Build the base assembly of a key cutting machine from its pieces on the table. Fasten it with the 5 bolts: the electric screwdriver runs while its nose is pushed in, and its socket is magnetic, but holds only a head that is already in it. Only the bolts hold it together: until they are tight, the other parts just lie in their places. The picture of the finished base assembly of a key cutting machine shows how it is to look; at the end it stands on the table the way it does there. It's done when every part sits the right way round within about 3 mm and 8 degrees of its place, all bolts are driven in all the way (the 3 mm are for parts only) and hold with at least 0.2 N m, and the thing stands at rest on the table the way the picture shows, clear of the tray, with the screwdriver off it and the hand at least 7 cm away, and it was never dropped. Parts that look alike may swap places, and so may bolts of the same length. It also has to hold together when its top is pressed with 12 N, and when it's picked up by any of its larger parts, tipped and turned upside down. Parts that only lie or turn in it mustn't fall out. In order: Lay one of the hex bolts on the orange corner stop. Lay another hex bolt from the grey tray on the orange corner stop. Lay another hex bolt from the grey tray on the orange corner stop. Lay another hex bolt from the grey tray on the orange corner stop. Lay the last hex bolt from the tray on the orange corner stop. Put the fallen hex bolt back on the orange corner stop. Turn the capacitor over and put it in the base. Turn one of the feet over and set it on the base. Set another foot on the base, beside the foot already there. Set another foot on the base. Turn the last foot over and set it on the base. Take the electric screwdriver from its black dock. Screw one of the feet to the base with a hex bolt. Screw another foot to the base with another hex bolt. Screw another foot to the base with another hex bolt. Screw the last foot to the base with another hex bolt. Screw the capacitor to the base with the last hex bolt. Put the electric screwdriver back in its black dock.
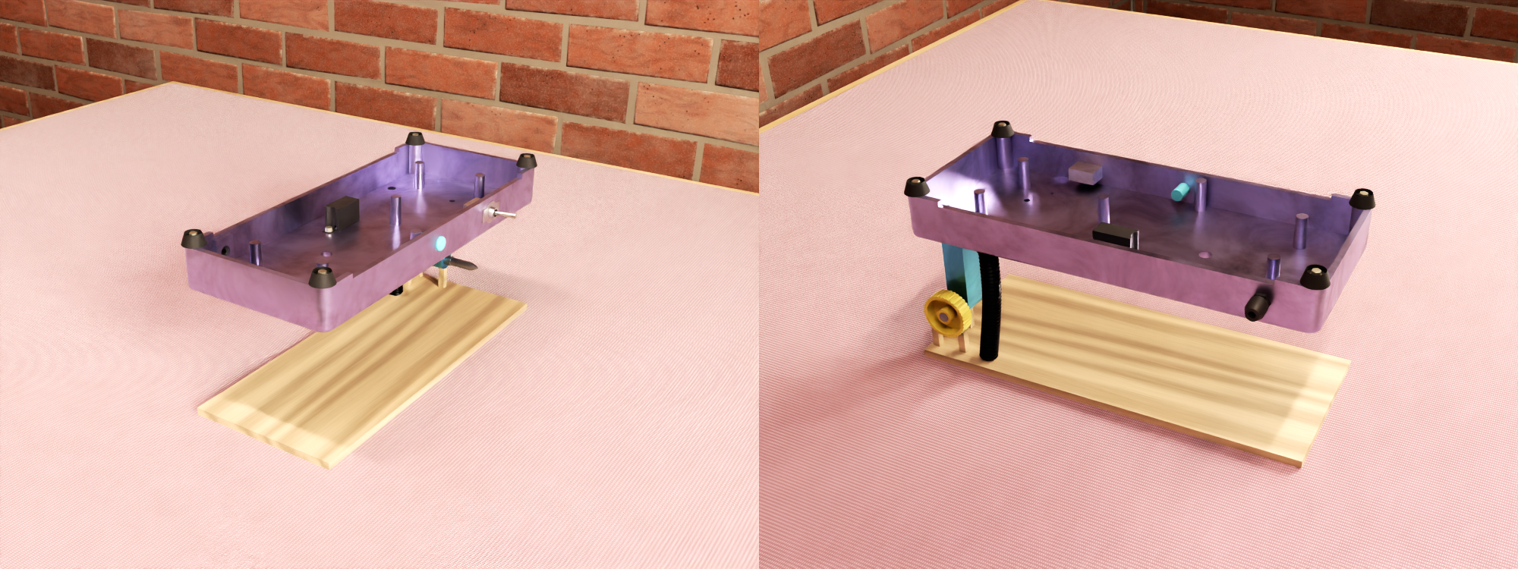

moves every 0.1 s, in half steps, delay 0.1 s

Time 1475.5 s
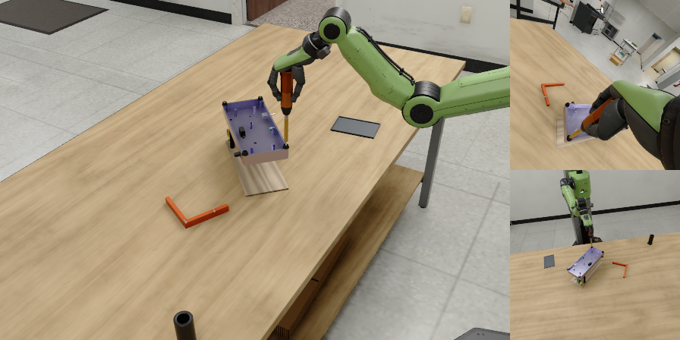C535 R515658551495600500406495534021t516529624i523564625m506566625r490543556e595655530

R500498500501498498500
R500500500503496497500i499492498
R498500499
R500500500
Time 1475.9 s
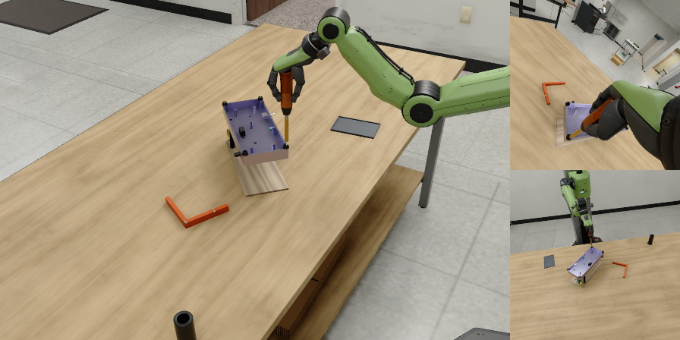C535 R515659551496600501405496532021t516529624i523564625m506566625r490543556e595655530

R501500498
R503500499
R501500498t499521493
R500502500
